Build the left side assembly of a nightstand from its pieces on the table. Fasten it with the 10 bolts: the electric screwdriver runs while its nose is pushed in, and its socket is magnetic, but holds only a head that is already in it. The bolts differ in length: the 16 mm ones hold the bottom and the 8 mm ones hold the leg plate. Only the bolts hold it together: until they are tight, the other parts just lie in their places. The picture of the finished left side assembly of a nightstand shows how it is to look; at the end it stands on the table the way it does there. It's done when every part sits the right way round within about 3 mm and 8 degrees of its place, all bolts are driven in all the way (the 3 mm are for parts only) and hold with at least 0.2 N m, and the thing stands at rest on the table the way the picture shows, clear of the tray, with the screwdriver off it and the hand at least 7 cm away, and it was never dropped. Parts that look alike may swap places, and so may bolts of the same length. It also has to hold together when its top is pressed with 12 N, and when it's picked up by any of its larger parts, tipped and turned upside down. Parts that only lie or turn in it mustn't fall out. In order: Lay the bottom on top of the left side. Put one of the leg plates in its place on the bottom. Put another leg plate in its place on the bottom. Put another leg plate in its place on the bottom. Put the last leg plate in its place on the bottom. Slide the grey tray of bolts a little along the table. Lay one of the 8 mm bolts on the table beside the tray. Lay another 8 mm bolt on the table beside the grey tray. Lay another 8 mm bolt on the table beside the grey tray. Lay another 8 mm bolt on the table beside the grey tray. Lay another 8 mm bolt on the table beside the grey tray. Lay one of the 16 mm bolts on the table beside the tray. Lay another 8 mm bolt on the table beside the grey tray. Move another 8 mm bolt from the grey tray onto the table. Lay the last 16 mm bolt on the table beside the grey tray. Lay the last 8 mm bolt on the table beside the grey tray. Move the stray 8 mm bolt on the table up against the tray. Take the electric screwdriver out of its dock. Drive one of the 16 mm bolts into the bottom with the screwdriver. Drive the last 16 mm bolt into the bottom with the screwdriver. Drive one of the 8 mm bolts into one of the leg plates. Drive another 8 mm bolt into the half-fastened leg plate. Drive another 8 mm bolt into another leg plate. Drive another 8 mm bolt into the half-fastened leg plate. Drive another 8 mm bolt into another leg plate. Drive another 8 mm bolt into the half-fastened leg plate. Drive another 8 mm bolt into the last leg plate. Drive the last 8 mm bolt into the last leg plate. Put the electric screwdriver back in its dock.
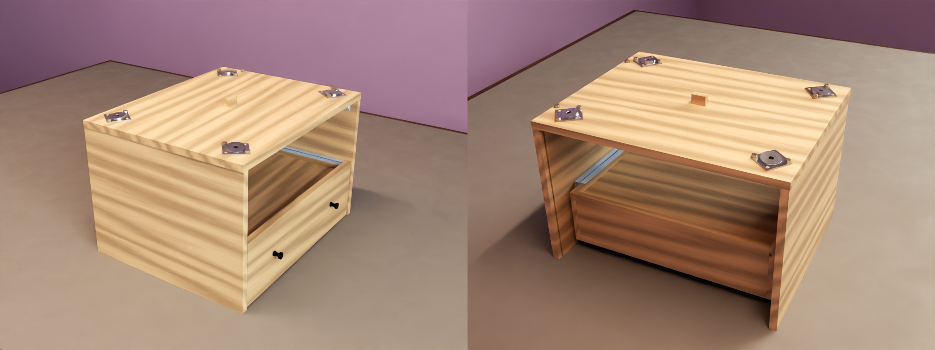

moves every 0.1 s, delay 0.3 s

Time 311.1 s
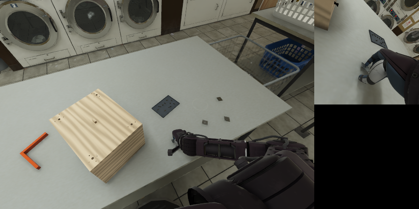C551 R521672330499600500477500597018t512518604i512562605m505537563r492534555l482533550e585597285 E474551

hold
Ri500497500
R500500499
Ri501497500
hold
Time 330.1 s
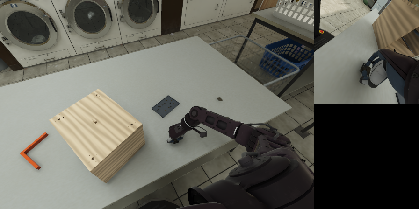C551 R522672331500600499405500469008t515525591i515554591m506538553r492536547l482535543e577598294 E474551

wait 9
R500488500500502505500
R500474500500505512500
R502465499499507516500
R502463498499507517500
R501463499499507517500
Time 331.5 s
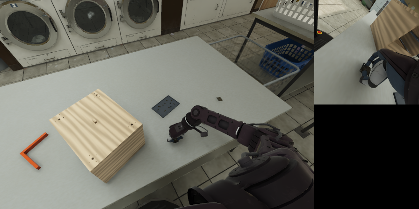C551 R522669331495600499404495471008t515525591i515554591m506538553r492536547l482535543e578598294 E474551

R501464499499507517500
R501464499499507517500
R500464500499507517500
R500464501499508517500
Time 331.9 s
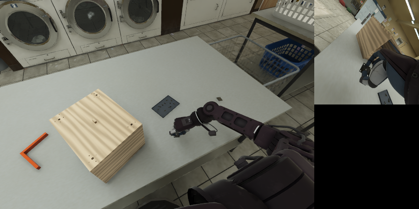C551 R521653331471596500406472481008t515525591i515554591m506538553r492536547l482535543e587592289 E474551

R500463502497509516500e511494487
R500463504496509515500
R500464506495509515500
R500466509495509511500
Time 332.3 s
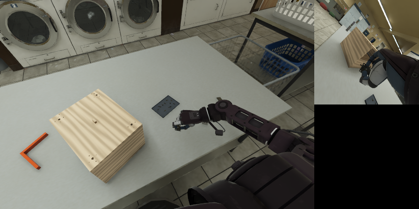C551 R521638332450586503414450492008t515525591i515554591m506538553r492536547l482535543e593589282 E474551

R499468512494509505500e504494498
R498473517494508496500
R496478521493507489500
R494483526494506486500
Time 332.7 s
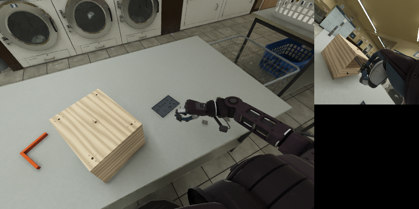C551 R521622335436577505423436507008t515525591i515554591m506538553r492536547l482535543e596587278 E474551

R494487532495505485500
R495491539497504485500e486488533
R496494545498504484500
R495496547499504484500
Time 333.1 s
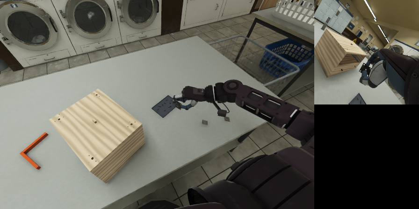C551 R520614344449586503416450520008t515525591i515554591m506538553r492536547l482535543e598576286 E474551

R494497548499503484500
R493498549499503484500
R493498549499503484500
R493498548499503483500t501511495
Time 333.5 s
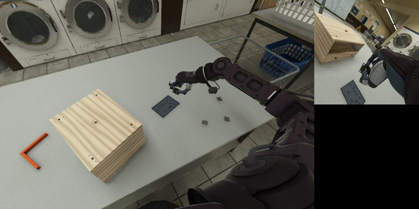C551 R519613363470595502408471526008t515525591i515554591m506538553r492536547l482535543e589575300 E474551

R492498546499503484500
R494498531499502489500
hold
hold
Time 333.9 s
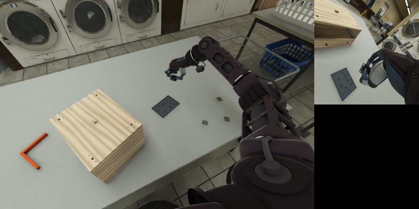C551 R518613384493600500405493530008t515525591i515554591m506538553r492536547l482535543e570576316 E474551

R500499498
hold
hold
R499499499501500499500
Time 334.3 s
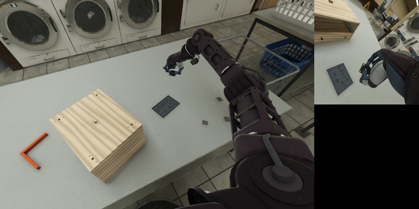C551 R517613389500600499405500531008t515525591i515554591m506538553r492536547l482535543e560573323 E474551

B500500502
R500499498 B500501511
B500502524
B501502538
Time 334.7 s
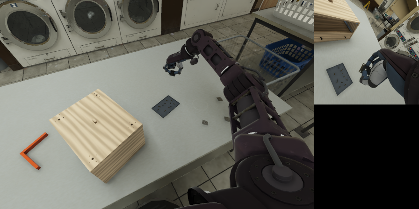C551 R517613390500600500405500531008t515525591i515554591m506538553r492536547l482535543e560573322 E474551

B501503551
B501504561
B501504566
B501504570
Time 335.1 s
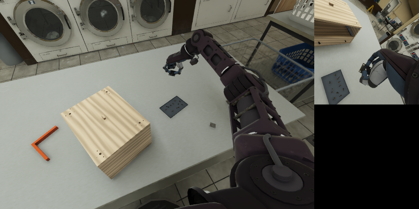C551 R517613390500600500405500531008t515525591i515554591m506538553r492536547l482535543e562573321 E474551

B501504572
B501504570
B501504564
B501504556
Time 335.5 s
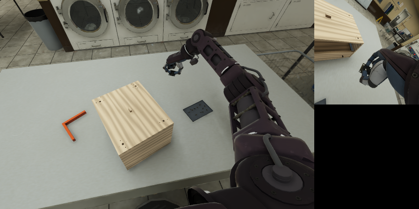C551 R517613389500600500405500531008t515525591i515554591m506538553r492536547l482535543e563573321 E474551

B501503545
B500502532
B500501517
R501499498500500501500
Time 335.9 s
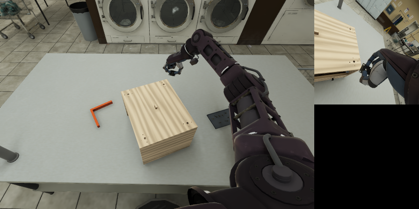C551 R517613389500600500405501531008t515525591i515554591m506538553r492536547l482535543e562573321 E474551

hold
hold
hold
hold
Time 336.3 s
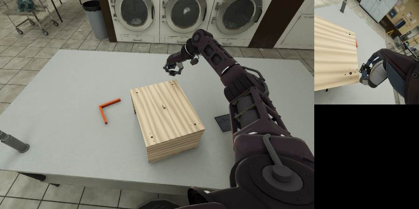C551 R517613389500600500405500531008t515525591i515554591m506538553r492536547l482535543e560573322 E474551

hold
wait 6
R501508498
R503523497
R504527497
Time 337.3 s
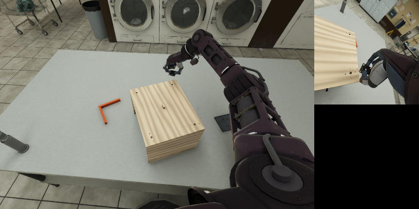C551 R517613389500600499405500531008t515525591i515554591m506538553r492536547l482535543e560573322 E474551

R502515498
hold
hold
hold
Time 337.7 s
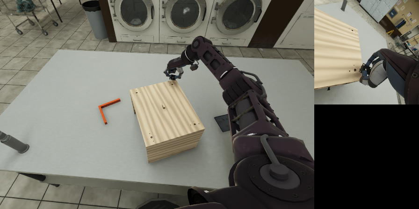C551 R518620389500600499405500531008t515525591i515554591m506538553r492536547l482535543e560576321 E474551

hold
hold
hold
Rt502510495
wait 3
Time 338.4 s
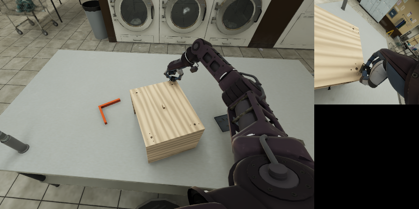C551 R518621389500600499405500531008t515525591i515554591m506538553r492536547l482535543e560576321 E474551

Rt500510495
hold
R499499497
R499501494496500501500
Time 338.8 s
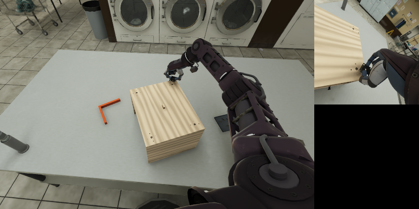C551 R518621389500600499405500531008t516525591i515554591m506538553r492536547l482535543e560576321 E474551

R498504491492500502500
R497505490491500503500
R497505491492500503500e496496503
R499505493494500502500
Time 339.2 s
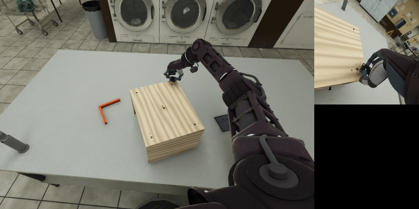C551 R518622388499600497405500531008t516525591i515554591m506538553r492536547l482535543e560576321 E474551

R500504496t500508497i501493497
Rt500504500i500497500
R500499499t500503500i500497500
R500498499t500504499i500496499
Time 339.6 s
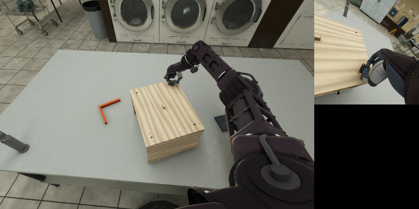C551 R517624385495599486405500531000t516533587i516546588m506538553r492536547l482535543e558576322 E474551

Rt500506498i501495499
Ri501494499
Rt500506497i501494498
Rt501508496i501493497
hold
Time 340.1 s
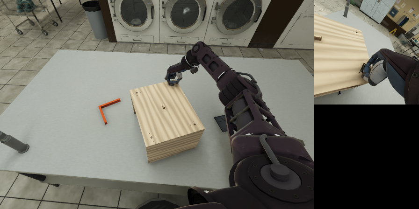C551 R517625384495599485405500531000t515535588i516544589m506538553r492536547l482535543e557576322 E474551

Rt501508496
hold
Rt501509495
Ri502493496
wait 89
R500496499t501507496i501494497m500500501r500500501l500500501
R501492501t500502498i500499499m500498503r500499503l501499503
R503491507t499489501i498511501m500498506r500498507l501498505
R504492512t499487502i498513501m500500505r500499504l500499503
R502495510m500500504r500500502
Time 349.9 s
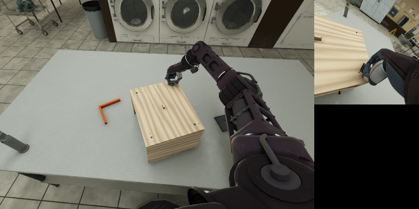C551 R518624385495599485405500531000t515535590i516543590m506537553r492536547l482535543e558576322 E474551

R500497504t500495500m500501505r500500502l500500501
hold
Rl500500501
Rt500499500r500500502l500500501
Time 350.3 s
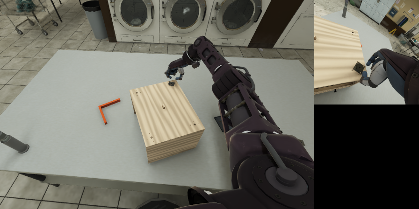C551 R519621389495599485405500531010t514523591i514556591m506536559r492534552l482534547e552572325 E474551

Rl500499502
hold
hold
hold
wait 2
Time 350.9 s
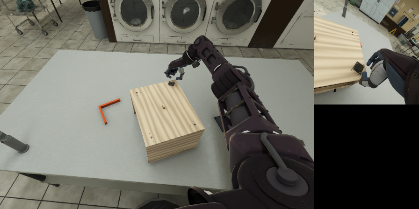C551 R519621389495599485405500531012t514522590i514557591m506537563r492534556l482532550e551571326 E474551

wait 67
R499499498502500499500
R497496495508501497500
R494494492513501496500
R494498491510501497500e527505488
R495504494504500499500
R497505498
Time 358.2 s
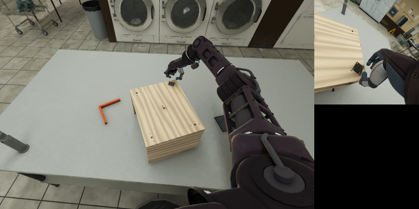C551 R518620388498600493405501532012t514522590i514557591m506537563r492534556l482532550e556573324 E474551

hold
hold
hold
hold
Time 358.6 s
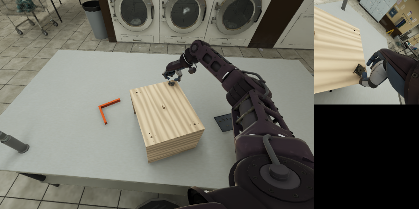C551 R517622387500600499405500532012t514522590i514557591m506537563r492534556l482532550e562575321 E474551

hold
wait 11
R499501497
R499503496
R499504496
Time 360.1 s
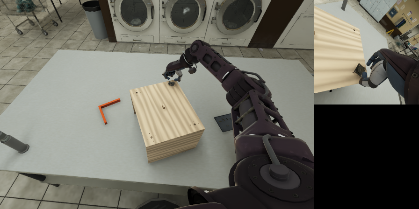C551 R517622387500600499405500532012t514522590i514557591m506537563r492534556l482532550e562575321 E474551

R499504496
R499504496
R499504497501500500500
R500504498
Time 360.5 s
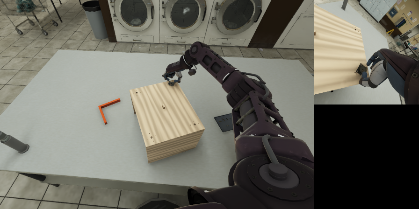C551 R517623386500600499405500532012t514522590i514557591m506537563r492534556l482532550e563575320 E474551

R500503499
R499502499
R499502498
R499502498
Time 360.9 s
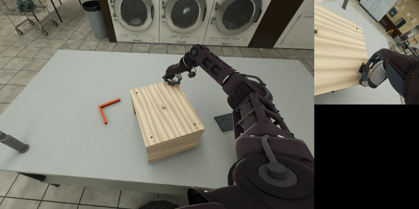C551 R517625386500600500405500532012t514522590i514557591m506537563r492534556l482532550e563576320 E474551

R499502498
R499502499
R500502499
R500499499i500501501
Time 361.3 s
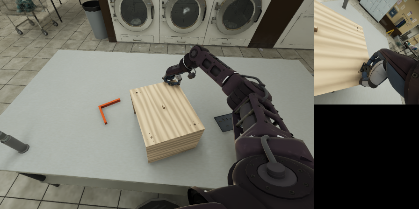C551 R517626386500600500405500532012t514522590i514556591m506537563r492534556l482532550e563577320 E474551

hold
Ri500501501
hold
Ri499501501
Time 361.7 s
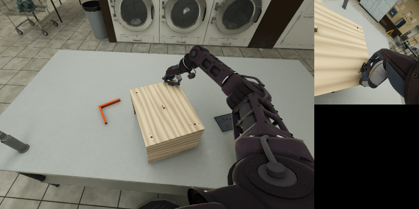C551 R517626386500600500405500532012t514522590i514556591m506537563r492534556l482532550e563577320 E474551

hold
hold
hold
R499501499
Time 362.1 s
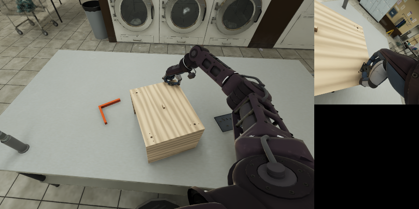C551 R517626386500600500405500532012t514522590i514557591m506537563r492534556l482532550e563577320 E474551

R499502499t500501500i500499500
Rt501505499i501495499m500500498r500500499l500501499
Rt501509497i502492497m500500497r500500497l501500498
R500503498t501510496i502491496l501500498
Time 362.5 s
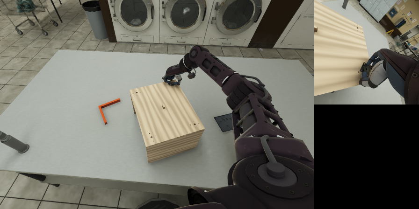C551 R517626386500600500405500532012t514522590i514557591m506537563r492534556l482532550e563577320 E474551

Rm500500497l501500498
Rr500500498l500500498
Rm500500497r500500498l500500498
Rr500500498l500500498
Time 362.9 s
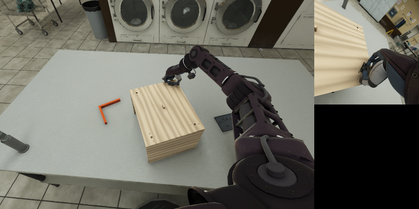C551 R517626386500600500405500532008t515525590i515555590m506537560r492534553l483533548e563577320 E474551

Rm500500497r500500498l500500498
R500503498r500500498
Rm500500498r500500498l500501498
Rm500500498r500501498
hold
Rm500501498l500501499
Rr499501499
hold
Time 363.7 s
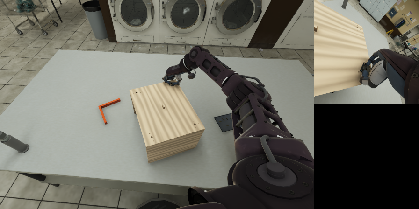C551 R517627386500600500405500532008t515525590i515555590m506537554r492534548l482534544e563577320 E474551

Rl500501500
Rr500501499
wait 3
Re489519496
hold
R500501498
R499497498
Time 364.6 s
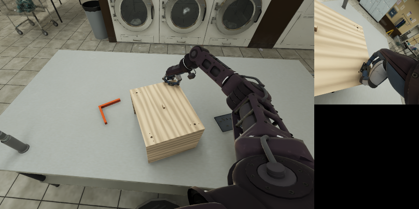C551 R517626386500600500405500532009t515525590i515555590m506538552r491536547l482535543e563577320 E474551

R500493498
R500490499t501510497i501491497
R500491499t501510496
Ri501490496
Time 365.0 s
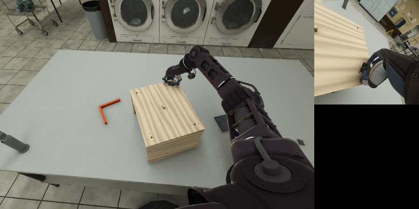C551 R517626385500600500405500532009t515525590i515554591m506538552r491536547l482535543e561582318 E474551

hold
hold
hold
hold
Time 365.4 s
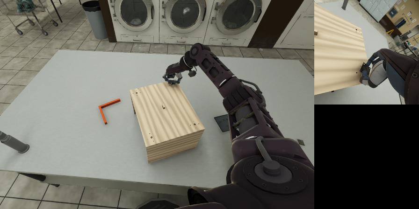C551 R517624386500600500405500532008t515525590i515554591m506538552r491536547l482535543e561581319 E474551

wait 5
R501498501
R505496507
R508495510
R505496506
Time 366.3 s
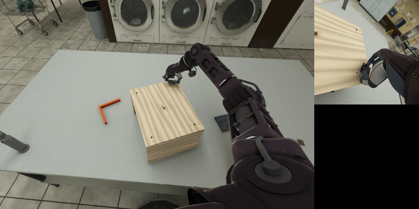C551 R517624386500600500405500532008t515525590i515554591m506538552r491536547l482535543e561581319 E474551

hold
hold
hold
hold
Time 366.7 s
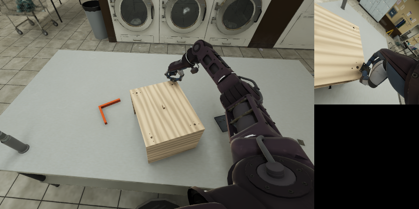C551 R519622389500600500405500532008t515525590i515554591m506538552r491536547l482535543e559579320 E474551

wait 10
R499499498
R498501494499500500500
R498502490498500500500
R498503488497501501500
R498504489e509501496
R497504493499500501500
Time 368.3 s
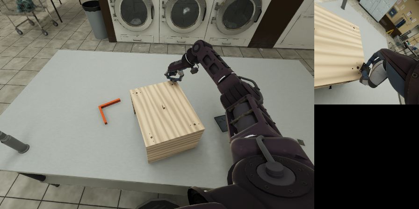C551 R519623388500600499405500532008t515525590i515554591m506538552r491536547l482535543e559579320 E474551

R498503496
hold
hold
hold
